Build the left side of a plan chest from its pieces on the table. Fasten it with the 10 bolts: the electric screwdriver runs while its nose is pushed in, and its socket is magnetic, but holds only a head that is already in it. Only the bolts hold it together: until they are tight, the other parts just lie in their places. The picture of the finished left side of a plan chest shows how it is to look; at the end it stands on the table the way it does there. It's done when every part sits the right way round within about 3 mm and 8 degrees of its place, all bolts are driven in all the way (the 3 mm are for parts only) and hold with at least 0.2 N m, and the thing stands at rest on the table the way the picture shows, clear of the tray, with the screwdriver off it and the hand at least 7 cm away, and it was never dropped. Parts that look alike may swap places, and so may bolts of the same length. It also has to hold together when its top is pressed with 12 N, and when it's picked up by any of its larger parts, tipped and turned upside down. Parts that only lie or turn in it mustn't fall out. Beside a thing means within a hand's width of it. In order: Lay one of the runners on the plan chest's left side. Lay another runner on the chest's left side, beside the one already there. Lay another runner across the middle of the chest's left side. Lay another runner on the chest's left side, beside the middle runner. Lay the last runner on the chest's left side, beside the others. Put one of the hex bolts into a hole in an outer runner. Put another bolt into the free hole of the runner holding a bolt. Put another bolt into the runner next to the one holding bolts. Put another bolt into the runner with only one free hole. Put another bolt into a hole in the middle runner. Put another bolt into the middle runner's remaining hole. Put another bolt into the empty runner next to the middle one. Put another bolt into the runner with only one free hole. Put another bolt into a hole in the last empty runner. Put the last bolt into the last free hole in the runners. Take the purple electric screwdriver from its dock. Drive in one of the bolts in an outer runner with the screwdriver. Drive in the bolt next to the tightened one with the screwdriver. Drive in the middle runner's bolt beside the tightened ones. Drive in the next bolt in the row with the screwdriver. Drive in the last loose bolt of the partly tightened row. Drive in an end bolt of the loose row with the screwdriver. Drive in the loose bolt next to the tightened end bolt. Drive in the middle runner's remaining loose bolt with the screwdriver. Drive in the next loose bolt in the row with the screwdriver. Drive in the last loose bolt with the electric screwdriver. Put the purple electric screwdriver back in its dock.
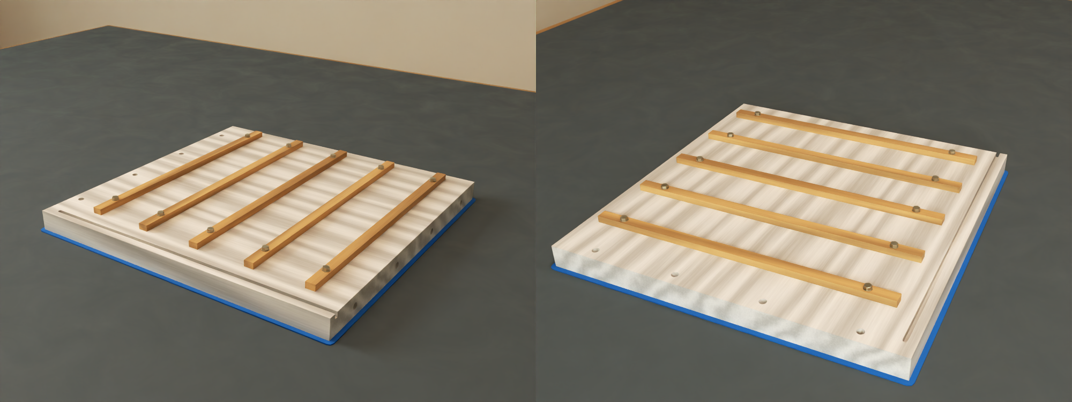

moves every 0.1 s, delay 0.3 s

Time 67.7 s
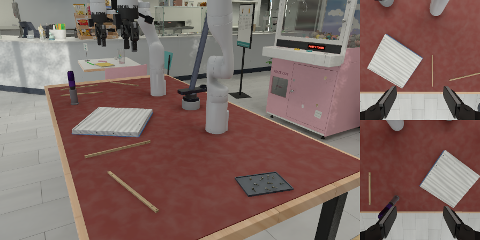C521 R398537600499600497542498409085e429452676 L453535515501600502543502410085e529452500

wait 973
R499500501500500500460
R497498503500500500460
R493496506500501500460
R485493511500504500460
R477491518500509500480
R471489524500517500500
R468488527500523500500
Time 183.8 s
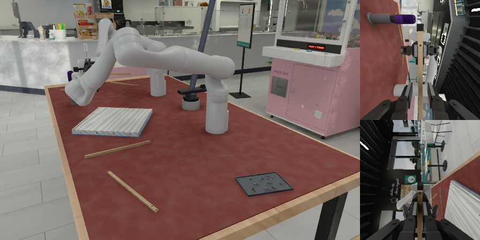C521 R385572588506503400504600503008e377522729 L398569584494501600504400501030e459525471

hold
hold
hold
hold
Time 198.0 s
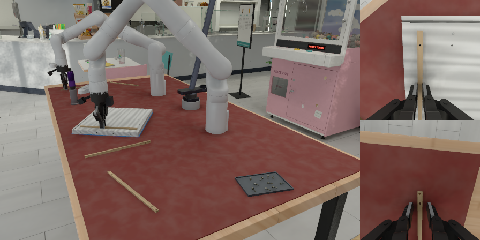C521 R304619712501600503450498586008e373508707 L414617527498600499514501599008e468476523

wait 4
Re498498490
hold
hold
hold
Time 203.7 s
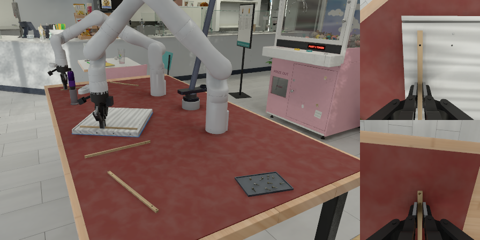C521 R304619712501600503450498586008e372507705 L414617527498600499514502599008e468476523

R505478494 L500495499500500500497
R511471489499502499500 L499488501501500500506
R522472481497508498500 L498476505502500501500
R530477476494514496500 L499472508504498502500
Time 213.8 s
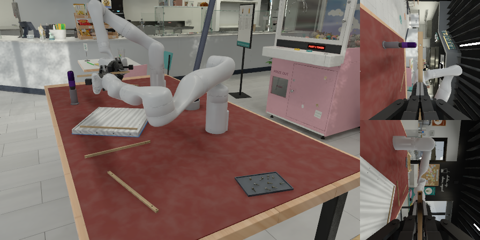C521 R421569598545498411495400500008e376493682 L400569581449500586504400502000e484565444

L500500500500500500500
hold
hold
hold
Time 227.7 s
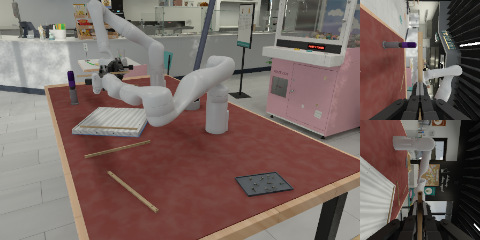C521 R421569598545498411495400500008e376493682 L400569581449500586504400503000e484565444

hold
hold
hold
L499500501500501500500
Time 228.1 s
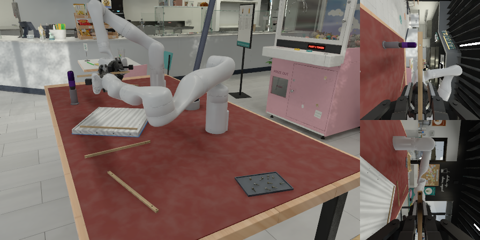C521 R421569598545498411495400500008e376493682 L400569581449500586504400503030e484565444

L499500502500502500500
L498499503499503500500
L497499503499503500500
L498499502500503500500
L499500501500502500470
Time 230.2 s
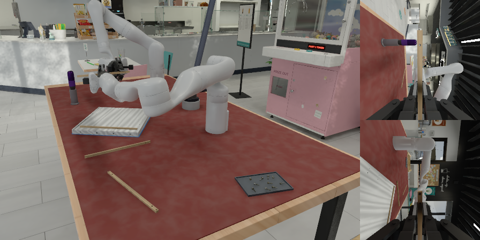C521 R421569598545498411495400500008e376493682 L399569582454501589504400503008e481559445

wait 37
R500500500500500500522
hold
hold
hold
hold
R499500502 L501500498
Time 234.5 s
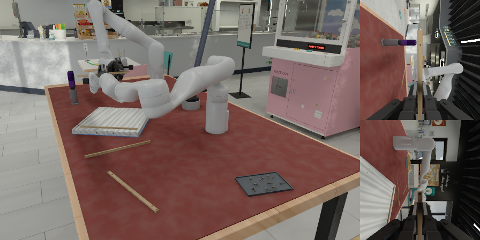C521 R421569598545498411495400500021e376493682 L399569582454501589504400503008e481560445

R497499505 L503500495
R494500513 L506504487499500500500
R493502523 L509510479497500500500
R493505534503500500500 L508514476492500499500
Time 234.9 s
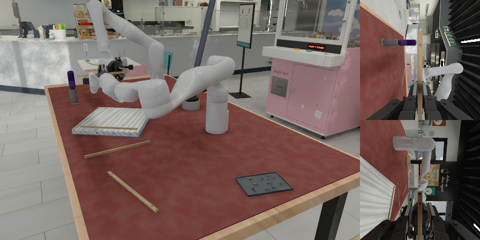C521 R421569598545498411495400500030e376493683 L399569582454501589504400503008e482559445

R494507542508500499500 L507514480485501498500
R495509545513500499500 L507513484480502497500
R497511545517500499500 L507513485479502497500
R497511544519501500500 L506513485479502497500
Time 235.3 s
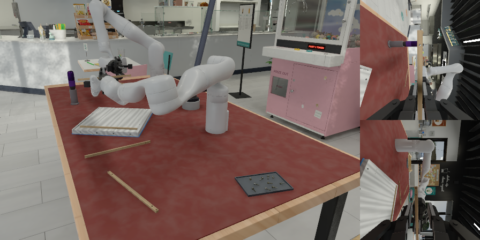C521 R418570610545501410495400497030e380490692 L403573574453508588503401511008e488545441

R496511545520502500500 L505513485478503497500
R496512545520502499500 L504512484478503497500
R496513543520502499500 L505512484478504496500
R498514542520503500500e528477498 L505513484479504496500
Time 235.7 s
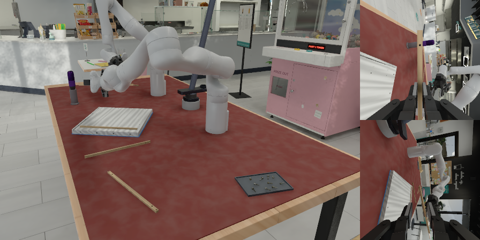C521 R417575629543522412493404473030e392476695 L406580567456536582500408540008e488510450

R499513544520504501500 L504513485479504496500
R500514545519504501500 L504514486479505495500
R500515545519504500500 L505513486478506495500
R499515546519505500500 L505514485478506495500
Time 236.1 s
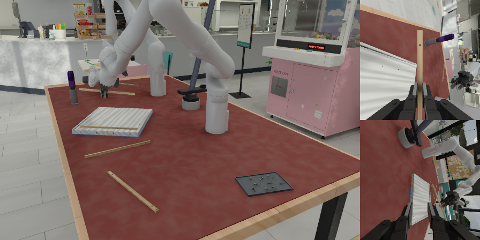C521 R416581647538546420490416447030e404467695 L408586560463562569498425566008e487484471

R497514547520506501500 L505515485479506494500
R497513548520506502500 L505516485479506493500
R498512547519507503500 L505516486479506493500
R498511546519507503500 L505516488480507493500
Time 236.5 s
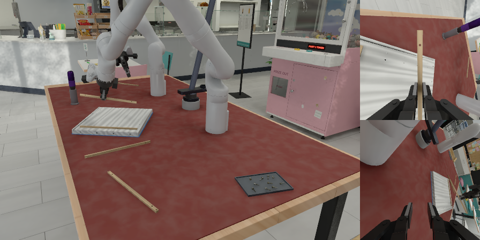C521 R415587667532566432485433427030e412461693 L410593554473582550500448586008e484470495

R497510545519508503500 L505517488480507493500
R496510544518508503500 L505518487480507492500
R498511544518508504500 L505518488480508492500
R500512544518508505500e515493498 L505520488483507493500
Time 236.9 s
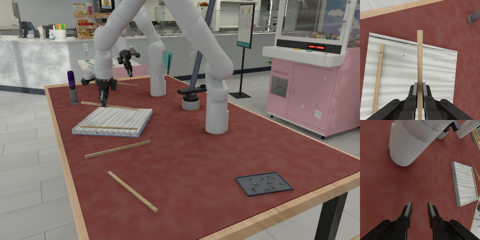C521 R414592687523583450478454414030e419457691 L412600548485595527505474596008e479468515

R501512545518509505500 L505524491488505494500
R499512547518509505500 L504524493493502496500
R497513546517510506500 L502517498
R496516546516509506500 L500508501
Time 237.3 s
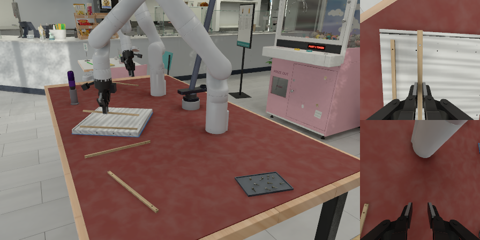C521 R414597707512595470469475408030e424455691 L415608542496600503513497599008e472472529

R498518545514508506500
R499519540510506505500
R499520531506503503500
R499518519503501501500
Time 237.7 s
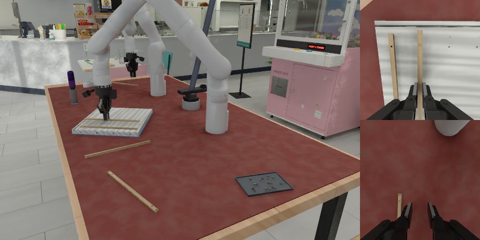C521 R413603727502600491458493410030e423456695 L415614541499600499514501599008e469474531

R500513508 L500501500
R500507501
hold
hold
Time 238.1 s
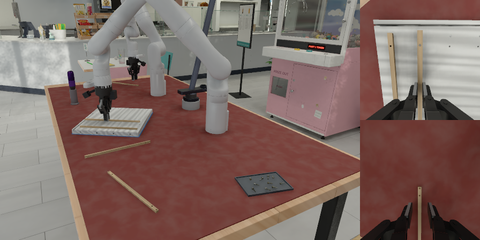C521 R413610738498600498454497411030e418460704 L415614541499600499514501599008e469474530

hold
hold
hold
hold
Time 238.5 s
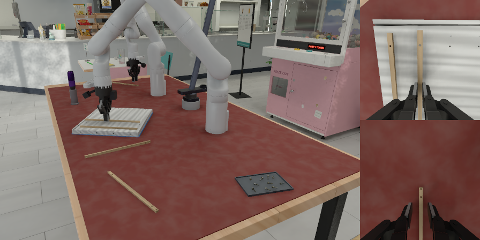C521 R413611738498600499454498411030e418461705 L415614541499600499514501599008e469475530

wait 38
R500501500
R499505500 L500501500
R498509499 L501502500
R498512499500500501500 L501504501500500499500
R499512499 L501504501
R500510499 L500504501
R500507500 L500504500
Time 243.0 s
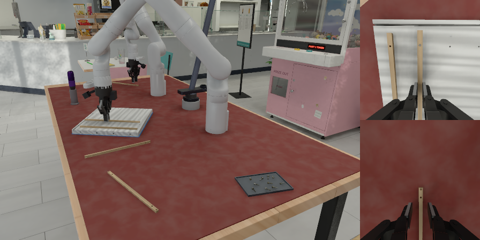C521 R412614738498600499454498411030e417462708 L416615541499600499514501599008e468475530

R500505500
R500504500 L500503499
R500503500
R500502500500500500469 L500502500
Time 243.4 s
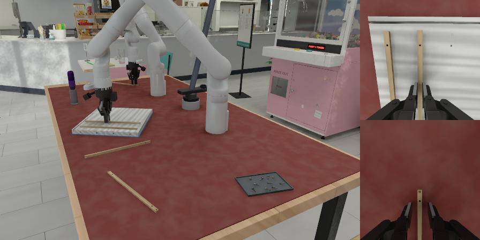C521 R412618738497600499454497411030e416464712 L416617541499600499514501599008e467476531

R500501500
hold
hold
hold
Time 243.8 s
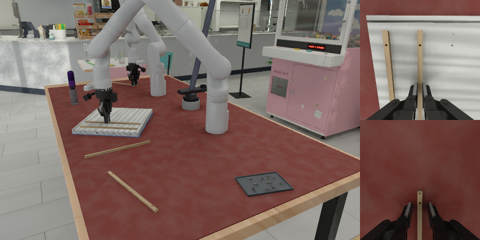C521 R412619738497600499454497411030e416465713 L416617541499600499514501599008e467476531

hold
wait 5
Re485505491
hold
hold
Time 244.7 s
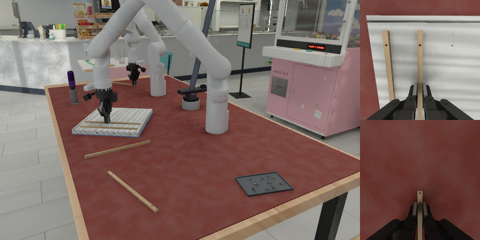C521 R412619738497600499454497411008e416465713 L416617541499600499514501599008e467476531

hold
hold
hold
hold
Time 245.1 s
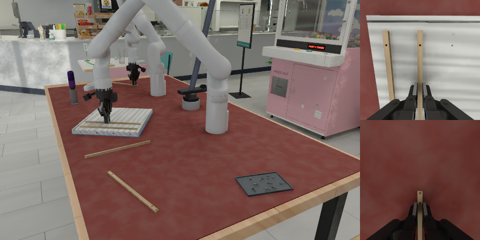C521 R412619738497600499454497411008e412466711 L416617541499600499514501599008e467476531

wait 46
R500498501 L500502500500500500516
R499494502
R498485499 L500499500
R498476493 L500495499
R497472481498495500500 L499485501501500500506
R494474468495488500500 L497475504502500500500
R493478462492482500500 L496472506506499500500
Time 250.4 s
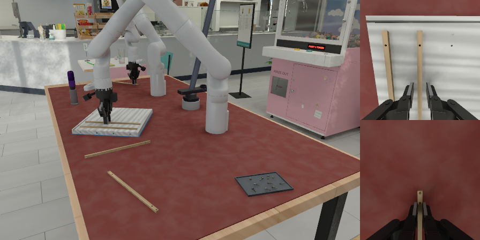C521 R412616738497600499454497411008e413464707 L416617541499600499514501599024e467476531

R492484463490478500500 L496476509513499500500
R492488466489475502500 L495481508518498500500
R492491467488474503500 L494483509520498501500
R493491467488474504500 L493484509521498501500
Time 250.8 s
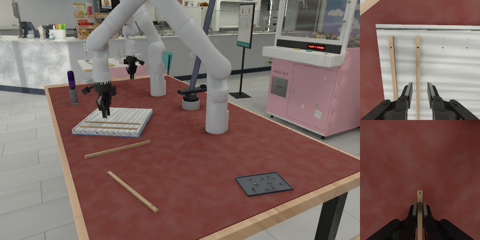C521 R409604724497599490472490405008e422456692 L415607543499600505514495599030e472472525

R493491468488475506500 L493484510522498500500
R493491468488476507500 L494484510522498500500
R492491467488476508500 L493484511522498500500
R492492466488476509500 L493484511522498500500
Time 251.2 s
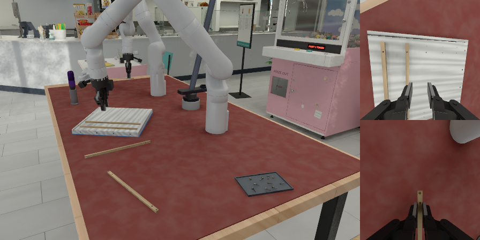C521 R407599708500596473510473404008e425455693 L412599547497594533511468594030e474474507

R492493466488477510500 L491484511522498500500
R492493466488477510500 L491485512522498500500
R491491467488478511500 L491485512522499500500
R490491466488479512500 L492484512522499500500
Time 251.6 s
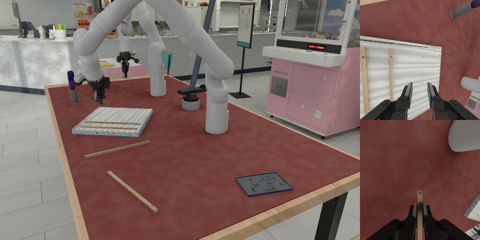C521 R404595693501590457546462420008e426455695 L409591552496580559509441580030e474481491

R492492466488479513500 L492484511522499499500
R493492466488479515500 L492484511522498499500
R493493465487480516500 L491484511522498499500
R493493465487481516500 L491485513522499499500
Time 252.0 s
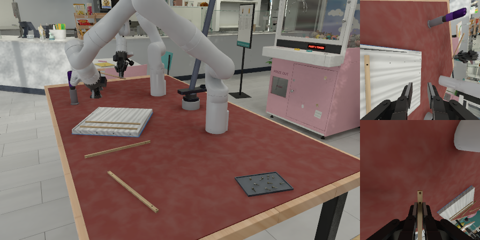C521 R402591680503584445572460443008e425456697 L406584557495562578508422562030e473490481

R492493465487482516500 L493486513521500500500
R492492465488482517500 L494487514521499500500
R492492466488483518500e491509515 L493488514521499499500
R492491466488484519500e492510521 L494491518518500499500
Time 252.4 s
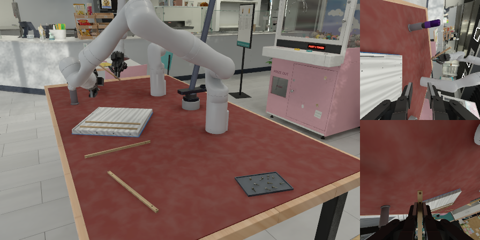C521 R401587666505573432593471475008e421458702 L402576562494536593506407536030e469505470

R492491466487485519500 L494492522513500499500
R492492467487486520500e488515525 L496495522508500499500
R493492467487487521500e490519533 L498498516
R494492466487488521500e491524540 L500500508
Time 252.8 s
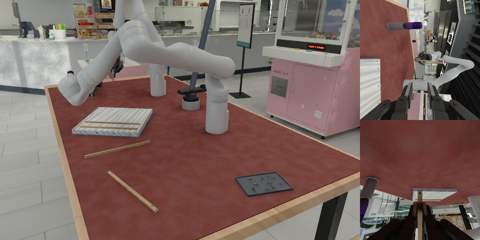C521 R399583650507561421600499508008e416463709 L399570569494506600505400506030e464524465

R493491466487489522500e491529543
R492491466487489523500e489535546 L500501501
R493490466488490523500e488542547
R493490467488492523500e486551548
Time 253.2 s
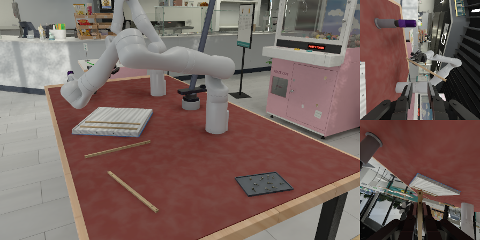C521 R397580638508549413593527524008e413469719 L398569574494501600504400501030e462526467

R492491467487493523500e483562548
R492492468487493523500e481573545
R492491468487494524500e480580538
R492491468487496525500e479583528
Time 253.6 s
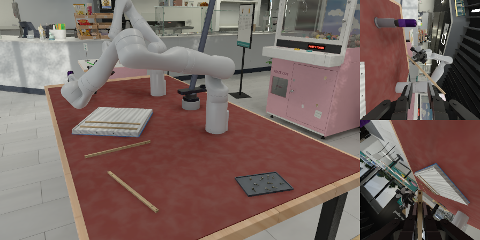C521 R395577623508533406570565529008e405493743 L398569575494501600504400502030e462526467

R492492467488497524500e478584516
R492493467488497524500
R491492466488498523500
R490492465490499519500
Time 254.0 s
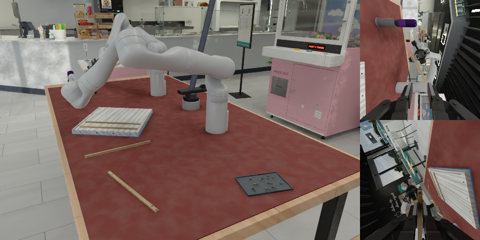C521 R392575611508520402544587521008e398518753 L398569575494501600504400502030e462526467

R491493466493500514500
R492495472496501508500
R496497482498501503500
R498498490
